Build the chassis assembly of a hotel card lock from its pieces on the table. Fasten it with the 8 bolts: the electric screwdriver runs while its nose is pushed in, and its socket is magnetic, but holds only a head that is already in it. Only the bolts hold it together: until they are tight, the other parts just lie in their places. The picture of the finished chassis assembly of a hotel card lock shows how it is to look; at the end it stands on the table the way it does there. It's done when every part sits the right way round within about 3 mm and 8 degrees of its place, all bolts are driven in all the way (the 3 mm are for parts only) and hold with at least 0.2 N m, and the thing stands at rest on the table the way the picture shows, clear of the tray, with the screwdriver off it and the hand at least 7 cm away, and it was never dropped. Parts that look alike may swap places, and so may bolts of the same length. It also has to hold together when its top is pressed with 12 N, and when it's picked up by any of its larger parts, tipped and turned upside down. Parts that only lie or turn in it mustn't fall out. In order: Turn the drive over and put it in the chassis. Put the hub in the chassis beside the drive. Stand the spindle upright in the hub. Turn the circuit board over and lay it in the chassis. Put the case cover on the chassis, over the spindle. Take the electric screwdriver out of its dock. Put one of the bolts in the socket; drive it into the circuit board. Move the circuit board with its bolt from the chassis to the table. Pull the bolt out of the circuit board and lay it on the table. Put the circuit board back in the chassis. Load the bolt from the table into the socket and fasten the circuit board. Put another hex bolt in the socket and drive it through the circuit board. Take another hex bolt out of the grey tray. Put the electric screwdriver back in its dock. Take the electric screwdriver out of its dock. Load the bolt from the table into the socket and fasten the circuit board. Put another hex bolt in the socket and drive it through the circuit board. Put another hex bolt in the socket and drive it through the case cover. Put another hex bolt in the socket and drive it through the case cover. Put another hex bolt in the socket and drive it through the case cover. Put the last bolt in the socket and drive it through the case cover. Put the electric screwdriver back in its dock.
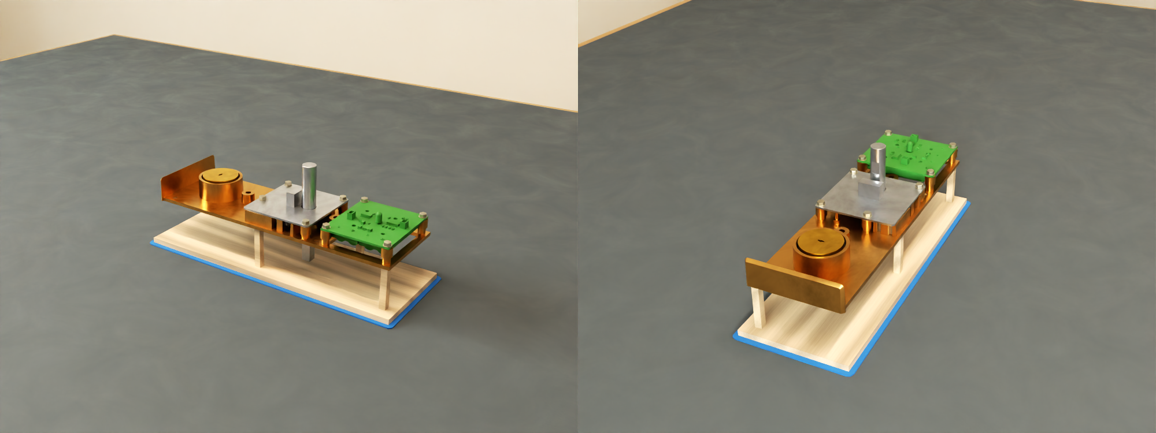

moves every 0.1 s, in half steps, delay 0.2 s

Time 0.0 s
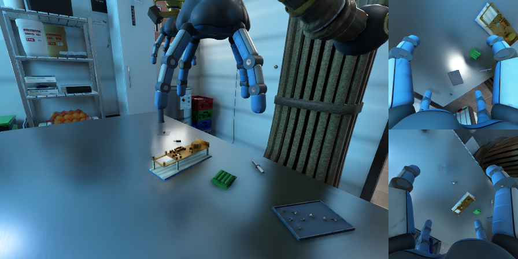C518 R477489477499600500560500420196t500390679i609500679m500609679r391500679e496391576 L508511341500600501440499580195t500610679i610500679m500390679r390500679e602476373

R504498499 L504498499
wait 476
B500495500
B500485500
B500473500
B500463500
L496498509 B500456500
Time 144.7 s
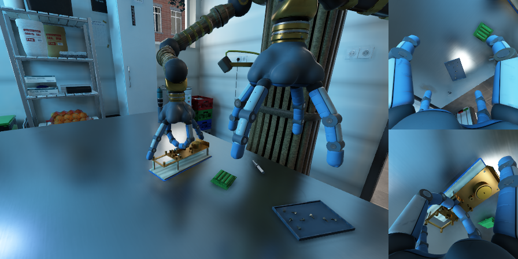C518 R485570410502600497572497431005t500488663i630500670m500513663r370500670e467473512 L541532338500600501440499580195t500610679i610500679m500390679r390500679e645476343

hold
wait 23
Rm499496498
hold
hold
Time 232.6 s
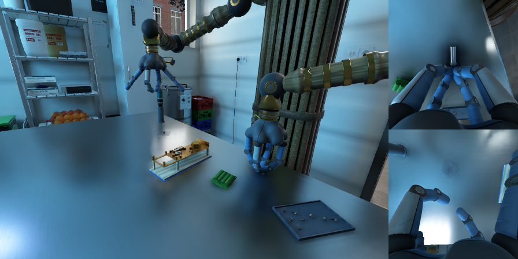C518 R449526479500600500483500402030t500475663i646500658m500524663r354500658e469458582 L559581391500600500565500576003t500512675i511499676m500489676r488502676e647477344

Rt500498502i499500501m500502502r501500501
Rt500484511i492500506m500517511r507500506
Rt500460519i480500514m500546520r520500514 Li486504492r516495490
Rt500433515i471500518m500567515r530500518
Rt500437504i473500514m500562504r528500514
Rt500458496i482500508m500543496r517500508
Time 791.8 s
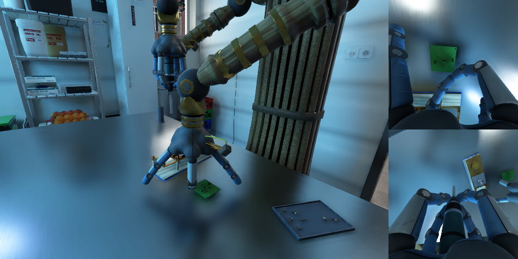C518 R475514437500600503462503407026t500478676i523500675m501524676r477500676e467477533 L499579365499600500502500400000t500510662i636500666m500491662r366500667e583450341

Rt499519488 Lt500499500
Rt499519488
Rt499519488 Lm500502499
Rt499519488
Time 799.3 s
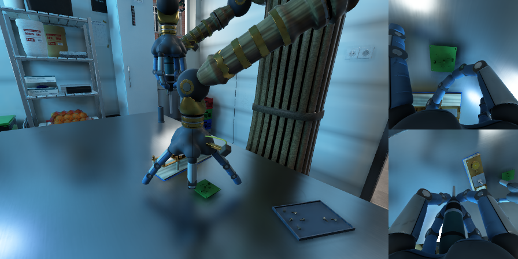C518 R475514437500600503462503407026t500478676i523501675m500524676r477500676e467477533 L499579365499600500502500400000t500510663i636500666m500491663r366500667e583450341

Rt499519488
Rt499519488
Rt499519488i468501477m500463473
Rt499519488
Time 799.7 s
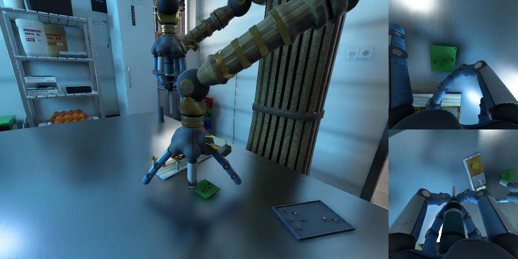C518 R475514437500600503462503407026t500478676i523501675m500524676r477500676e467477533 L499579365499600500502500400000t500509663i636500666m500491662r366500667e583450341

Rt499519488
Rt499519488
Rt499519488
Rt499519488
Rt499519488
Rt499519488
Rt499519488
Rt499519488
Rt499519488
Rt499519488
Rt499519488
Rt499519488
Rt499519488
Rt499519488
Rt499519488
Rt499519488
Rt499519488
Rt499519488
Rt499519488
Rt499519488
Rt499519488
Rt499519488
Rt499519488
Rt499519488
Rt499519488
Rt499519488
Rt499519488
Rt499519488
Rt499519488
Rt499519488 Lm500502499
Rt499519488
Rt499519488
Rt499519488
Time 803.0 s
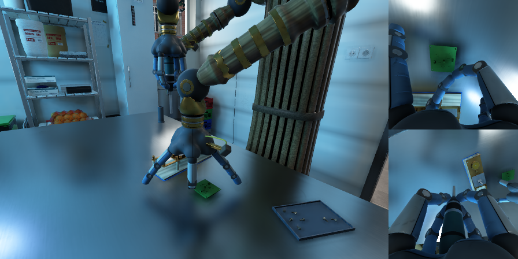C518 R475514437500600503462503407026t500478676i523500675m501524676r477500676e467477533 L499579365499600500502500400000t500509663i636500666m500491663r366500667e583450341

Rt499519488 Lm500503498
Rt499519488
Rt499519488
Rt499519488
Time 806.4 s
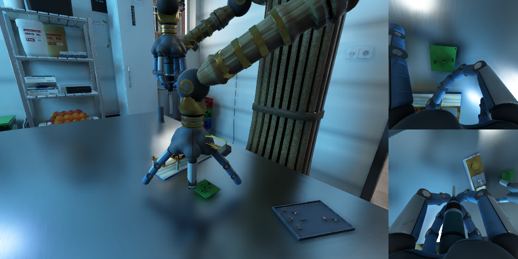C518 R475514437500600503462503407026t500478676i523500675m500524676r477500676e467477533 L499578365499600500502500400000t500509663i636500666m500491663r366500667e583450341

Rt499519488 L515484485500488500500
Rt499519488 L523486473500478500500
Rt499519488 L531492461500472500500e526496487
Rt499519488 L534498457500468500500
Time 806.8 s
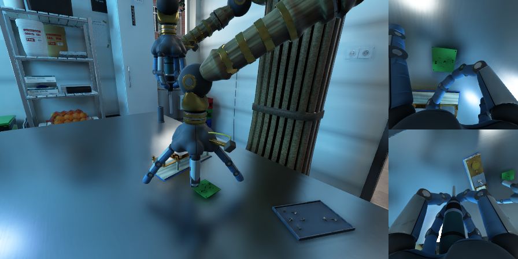C518 R475514437500600503462503407026t500478676i523500675m500524676r477500676e467477533 L502575361499600499512499401000t500509663i636500666m500491663r366500667e587448339

Rt499519488 L536500454500468500500
Rt499519488m500463473 L538500456500468500500
Rt499519488 L536498456500468498500e531502490
Rt499519488r534502476 L536498456500468498500
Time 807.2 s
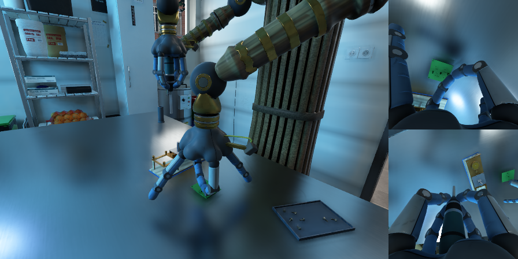C518 R475514436500600503462503407026t500478676i523500675m500524676r477500676e467477533 L509575351499600499536500407000t500509663i636500666m500491663r366500667e596448335

Rt499519488 L536498454500468500500
Rt499519488 L533502461500470500500
Rt499519488 L526508468500476500500e516506497
Rt499519488 L519516480498486500500
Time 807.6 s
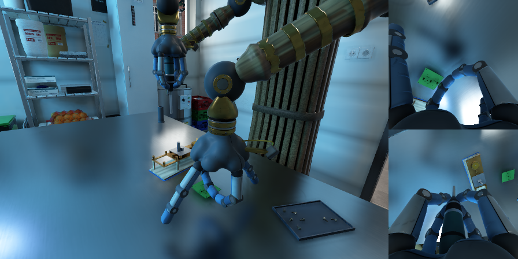C518 R475513436500600503462503407026t500478676i523500675m501523676r477500676e467477533 L517576341500600500557500418000t500509663i636500666m500491663r366500667e604448333

Rt499519488 L507524493498494498500
Rt499519488 L502526502
Rt499519488 L501522504500500500500
Rt499519488 L503514504
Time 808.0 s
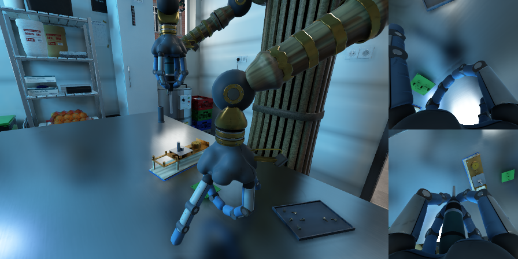C518 R475514436500600503462503407026t500478676i523500675m501523676r477500676e467477533 L519581338501600499563499422000t500509663i636500666m500491663r366500667e605451333

Rt499519488 L504508501
Rt499519488 L505504503
Rt499519488 L507504505
Rt499519488 L507506507
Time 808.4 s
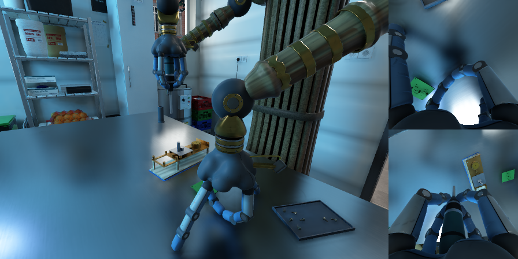C518 R475513436500600503462503407026t500478676i523500675m501523676r477500676e467477533 L519583339501600499563499422000t500509663i636500666m500491663r366500667e605453334

Rt499519488 L507506507
Rt499519488i468502478 L507508507
Rt499519488 L507508507
Rt499519487 Lt500499500
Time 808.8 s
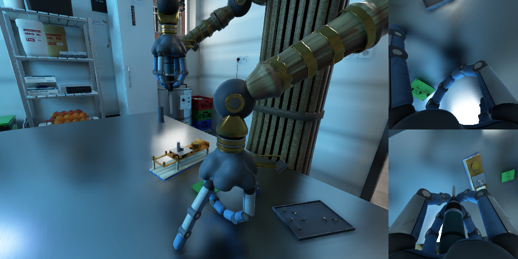C518 R475514437500600503462503407026t500478676i523500675m501523676r477500676e467477533 L520583339500600499563499422000t500509662i636500666m499490662r366500667e606453334

Rt499519487 L505508505m502503499
Rt499519488 Lm501501500
Rt499519488 Lt500501500m500500501
Rt499519488 Lm500499500
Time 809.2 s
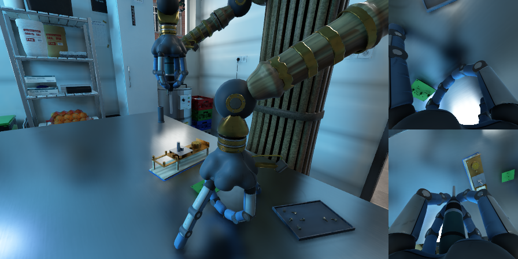C518 R475514437500600503462503407026t500478676i523500675m501523676r477500676e467477533 L520583339500600499563499422000t500509662i636500666m499490662r366500667e606453334

Rt499519488 Lt500502500m500498500
Rt499519488 Lt500503501m500497501
Rt499519488 Lt500504501m500496501
Rt499519488 Lt500504502m500495502
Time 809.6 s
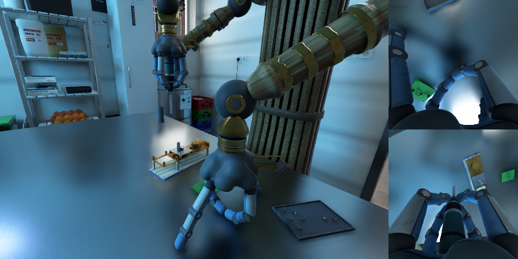C518 R475514436500600503462503407026t500478676i523500675m501523676r477500676e467477533 L520584340500600499563499422000t500510660i636500666m498490660r366500667e606453334

Rt499519488 Lt500504502m501495503
Rt499519488 L500500502t500501501m501496504
Rt499519488 L498496498m501497503
Rt499519488 L493494495t500499500m500500501
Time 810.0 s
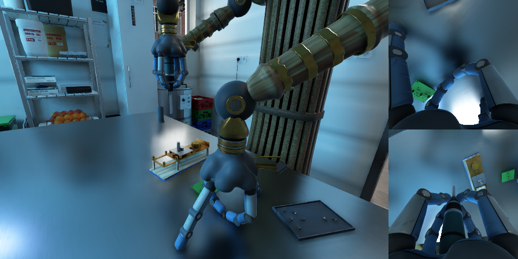C518 R475514436500600503462503407026t500478676i523500675m501523676r477500676e467477533 L520584340500600499563499422009t500514662i636500666m499486662r366500667e606453334

Rt499519488 L488492492m500501499
Rt499519488i468502477 L488492492t500501500i505500496r495500496
Rt499519488 L491494494t500501500i507500494m501501500r492500493
Rt499519488 L495496497i508500494r491500493
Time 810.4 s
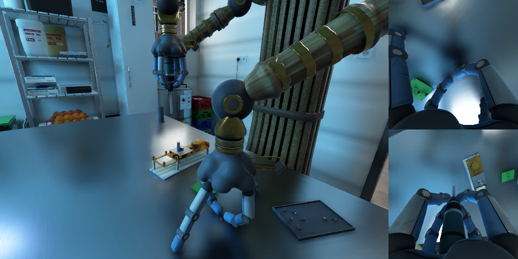C518 R475513436500600503462503407026t500478676i523500675m501523676r477500676e467477533 L518583338501600499563499422008t500513662i637500665m499486662r365500666e604453334

Rt499519488 Li506500495r493500495
Rt499519488 L500498500r496500497
Rt499519488 Lr499500499
Rt499519488 Lr499500499
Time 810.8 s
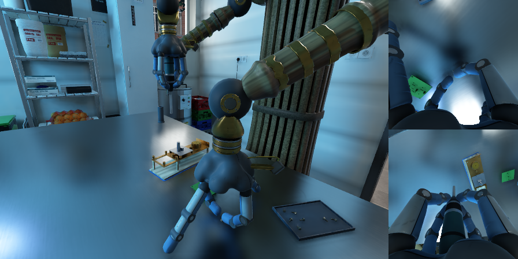C518 R475513436500600503462503407026t500478676i523500675m501523676r477500676e467477533 L517583337501600499563499422009t500514662i645500658m500486663r355500659e604453334

Rt499519488
Rt499519488 Lr498500498
Rt499519488
Rt499519488
Rt499519488 Lr497500497
Rt499519488
Rt499519488
Rt499519488
Rt499519488
Rt499519488
Rt499519488
Rt499519488
Rt499519488
Rt499519488m499463473
Rt499519488
Rt499519488r534503476
Rt499519488
Rt499519488
Rt499519488
Rt499519488i468501477
Rt499519488
Rt499519488
Rt499519488
Rt499519488
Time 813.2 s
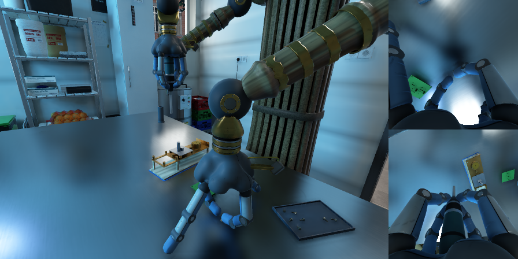C518 R475514436500600503462503407026t500478676i523500675m501523676r477500676e467477533 L517583337501600499563499422009t500514662i646500658m500486663r356500660e604453334

Rt499519488
Rt499519488m500463473
Rt499519488
Rt499519488
Rt499519488
Rt499519488
Rt499519488
Rt499519488
Rt499519488
Rt499519488
Rt499519488
Rt499519488
Rt499519488
Rt499519488
Rt499519488
Rt499519488
Rt499519488
Rt499519488
Rt499519488
Rt499519488
Rt499519488
Rt499519488
Rt499519488
Rt499519488
Rt499519488
Rt499519488
Rt499519488
Rt499519488
Rt499519488
Rt499519488
Rt499519488
Rt499519488
Rt499519488
Rt499519488
Rt499519488
Rt499519488
Rt499519488r534502476
Rt499519488
Rt499519488
Rt499519488
Rt499519488
Rt499519488
Rt499519488
Rt499519488
Rt499519488m499463473
Rt499519488
Rt499519488
Rt499519488
Rt499519488 L502494502e492496502
Rt499519488 L502488502t500502500m500497500
Rt499519488 L501482504t500508500m500492500
Rt499519488 L499476506t500513500m500487500
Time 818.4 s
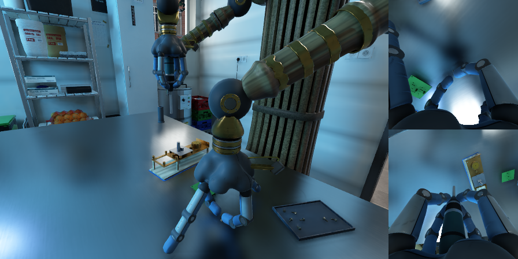C518 R475513436500600503462503407026t500478676i523500675m500523676r477500676e467477533 L517582337501600499563499422009t500514662i646500658m500486663r356500660e603452334

Rt499519488 L497468507t500513500m500487500
Rt499519488 L496462511
Rt499519488 L495460517
Rt499519488 L494462520e491478496
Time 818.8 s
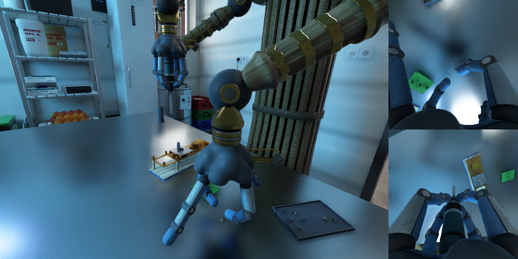C518 R475514436500600503462503407026t500478676i523500675m500523676r477500676e467477533 L517577338500600499563499422036t500528662i646500658m500473663r356500660e604449332

Rt499519488 L494466520
Rt499519488 L495470517
Rt499519488 L496476513
Rt499519488 L499484506
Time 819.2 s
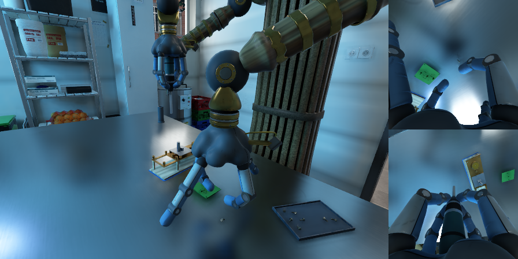C518 R475514436500600503462503407026t500478676i523500675m500523676r477500676e467477533 L515569342500600499563499422040t500530662i646500658m500470663r356500660e604444331

Rt499519488 L501492504
Rt499519488
Rt499519488m500463473 L500498502
Rt499519488
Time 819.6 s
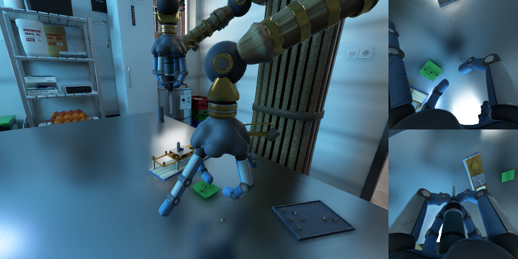C518 R475514436500600503462503407026t500478676i523500675m500523676r477500676e467477533 L515567343501600499563499422040t500530662i646500658m500470663r356500660e604443331

Rt499519488
Rt499519489
Rt499519489
Rt499519488
Rt499519488
Rt499519488
Rt499519488
Rt499519488
Rt499519488
Rt499519488
Rt499519488
Rt499519488
Rt499519488
Rt499519488
Rt499519488
Rt499519488
Rt499519488
Rt499519488
Rt499519488
Rt499519488
Rt499519488
Rt499519488
Rt499519488
Rt499519488
Rt499519488
Rt499519488
Rt499519488
Rt499519488
Rt499519488
Rt499519488
Rt499519488
Rt499519488
Rt499519488
Rt499519488
Rt499519488
Rt499519488
Rt499519488
Rt499519488
Rt499519488
Rt499519488
Rt499519488
Rt499519488
Rt499519488
Rt499519488
Rt499519488
Rt499519488
Rt499519488
Rt499519488
Rt499519488
Rt499519488
Rt499519488
Rt499519488
Rt499519488
Rt499519488
Rt499519488i468502477
Rt499519488
Rt499519488
Rt499519488
Rt499519488
Rt499519488
Rt499519488
Rt499519488
Rt499519488
Rt499519488
Rt499519488r534503476
Rt499519488
Rt499519488
Rt499519488
Rt499519488
Rt499519488
Rt499519488
Rt499519488
Rt499519488
Rt499519488
Rt499519488
Rt499519488 Lt500502502m500497502
Rt499519488 Lt500517512m500482512
Rt499519488 Lt500545519m500454519
Rt499519488 Lt500566514m500437514
Rt499519488 Lt500553504m500441503
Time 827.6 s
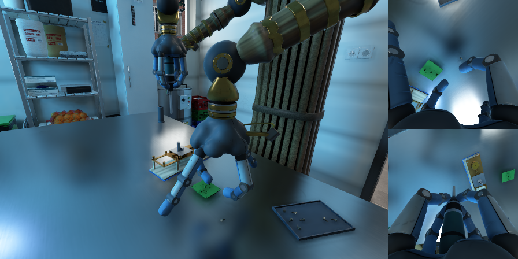C518 R475514436500600503462503407026t500478676i523500675m501523676r477500676e467477533 L515567343501600499563499422062t500541671i646500658m500460671r356500660e604443331

Rt499519488 Lt500535497m500462497
Rt499519488 Lt500515497
Rt499519488
Rt499519488
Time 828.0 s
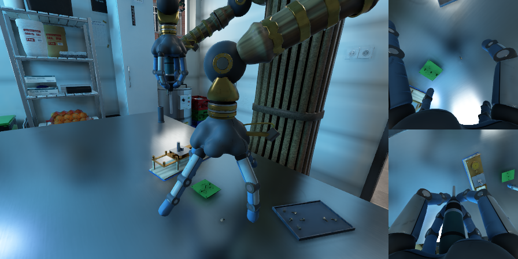C518 R475514436500600503462503407026t500478676i523500675m501523676r477500676e467477533 L515567343501600499563499422194t500606680i646500658m500393680r356500660e604443331

Rt499519488
Rt499519488
Rt499519488
Rt499519488
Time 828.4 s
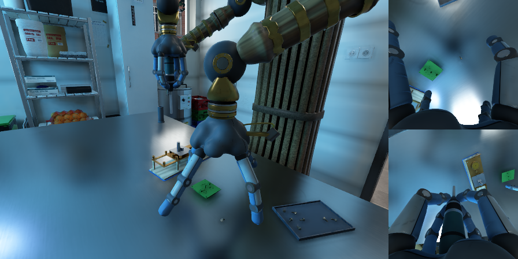C518 R475514436500600503462503407026t500478676i523500675m501523676r477500676e467477533 L515567343501600499563499422195t500610679i646500658m500390679r356500660e604443331

Rt499519488
Rt499519488 L501498504t500494500m500506500r498500498
Rt499519488 L501498506t500488500m500511500
Rt499519488 L500500510t500488500m500511500
Rt499519488 L497500515500498500500t500491499m500510499
Rt499519488 L496500519t500494500m500510500
Rt499519488 L496500521502498498500t500495500m500511500
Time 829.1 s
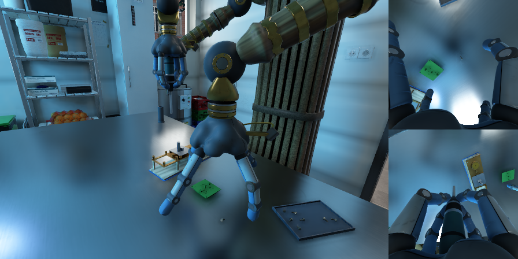C518 R475514436500600503462503407026t500478676i523500675m501523676r477500676e467477533 L514567344501600499563499422176t500597679i646500658m500402679r357500661e603443331

Rt499519488 L496502523t500494500m500511500e479504508
Rt499519488 L495502525t500493500m500511500
Rt499519488 L495500525t500493500m500511500
Rt499519488 L495502525502498500500t500493500m500511500
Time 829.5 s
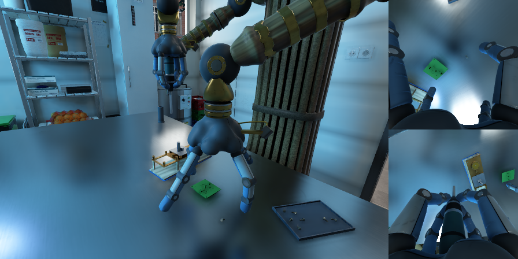C518 R475513436500600503462503407026t500478676i523500675m501523676r477500676e467477533 L513568349502600500564499423154t500589679i646500658m500415679r357500661e601444332

Rt499519488 L494502524t500492500m500511500
Rt499519488 L494502524502498498500t500492500m500512500
Rt499519488 L495500525t500492500m500512500
Rt499519488 L497500525t500492500m500512500
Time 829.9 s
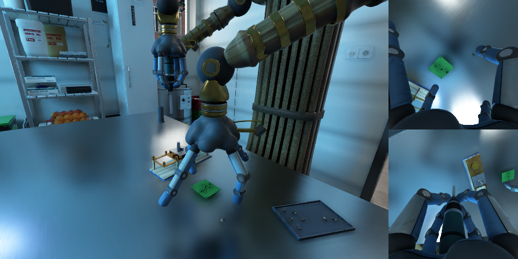C518 R475514436500600503462503407026t500478676i523500675m501523676r477500676e467477533 L512568354502600501565499424131t500580679i646500658m500429679r357500661e598445333

Rt499519488 L497502525500498500500t500492500m500512500
Rt499519488 L496502523502498500500t500489500m500506500e481504508
Rt499519488 L496502523t500488500m500506500
Rt499519488 L496504521500500498500t500488500m500504500
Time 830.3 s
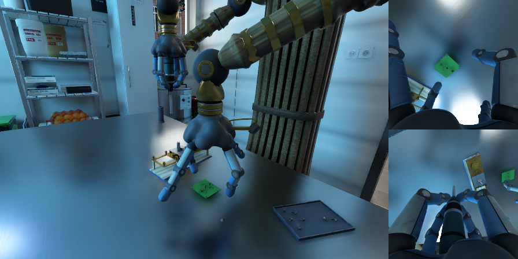C518 R475514436500600503462503407026t500478676i523500675m501523676r477500676e467477533 L511569359503600502566499425107t500569679i646500658m500443679r357500661e596446334

Rt499519488 L496508519m500501500
Rt499519488 L496510513502498500500t500493498i499500501m500514496r498500498
Rt499519488 L500512508t500484495i496500504m500527491r502500501
Rt499519488 L501512506t500478493i492500507m500534487r505500504
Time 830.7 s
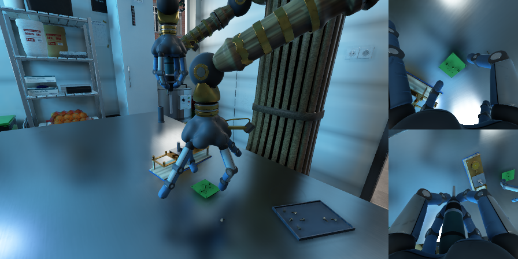C518 R475514436500600503462503407026t500478676i523500675m501523676r477500676e467477533 L509571363504600502566499425089t500556679i646500658m500447679r357500661e594448336

Rt499519488 L503508504t500502502i501500498m500489503r497500497
Rt499519488 Lr489500491
Rt499519488 Li505500496
Rt499519488 Li503500497
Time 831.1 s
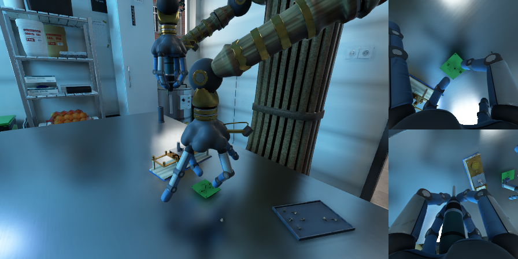C518 R475514436500600503462503407026t500478676i523500675m501523676r477500676e467477533 L509573364504600503566499425061t500545676i641500662m500464674r363500665e593449337

Rt499519488m499464474 Li505500496r497500497
Rt499519488
Rt499519488
Rt499519488 Lr497500497
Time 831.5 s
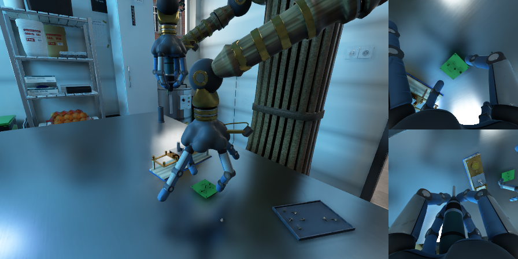C518 R475514436500600503462503407026t500478676i523500675m500523676r477500676e467477533 L509573364504600503566500425084t500552679i645500659m500449678r355500659e593449337

Rt499519488 Lr496500496
Rt499519488
Rt499519488
Rt499519488
Rt499519488
Rt499519488
Rt499519488
Rt499519488
Rt499519488
Rt499519488
Rt499519488
Rt499520488
Rt499520488
Rt499519488
Rt499519488
Rt499519488
Rt499519488
Rt499519488
Rt499519488
Rt499519488
Rt499519488
Rt499519488
Rt499519488
Rt499519488
Rt499519488
Rt499519488
Rt499519488
Rt499519488
Rt499519488
Rt499519488
Rt499519488
Rt499519488
Rt499519488
Rt499520488
Rt499520488m500464474
Rt499519488
Rt499519488
Rt499519488
Rt499520488
Rt499520488
Rt499519488
Rt499519488
Rt499519488
Rt499520488
Rt499520488
Rt499519488
Rt499519487i468501477
Rt499520487
Rt499520488
Rt499519488
Rt499519488
Rt499519488
Rt499520488 L500502500
Rt499520488 L502510500
Rt499519488 L502518500
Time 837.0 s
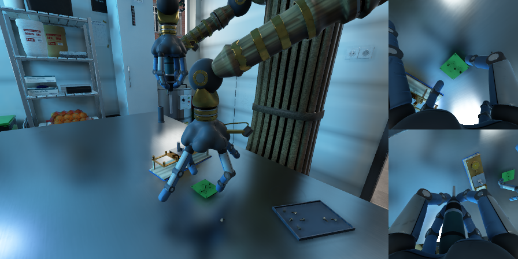C518 R475514436500600503462503407026t500478676i523500675m501524676r477500676e467477533 L509573364504600503566500425084t500552679i646500658m500449678r357500660e593450337

Rt499520487 L500524500498502500500
Rt499520487 L500524500
Rt499520487 L500518502
Rt499520488 L502512502500500500500
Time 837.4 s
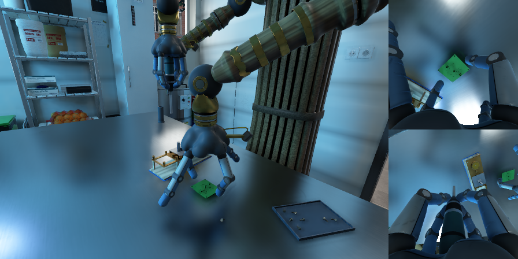C518 R475514436500600503462503407026t500478676i523500675m501524676r477500676e467477533 L509578363504600503566499425084t500552679i646500658m500449678r357500660e592453338

Rt499520488 L502506500
Rt499520487 L502502500
Rt499520487 L502500502
Rt499520487
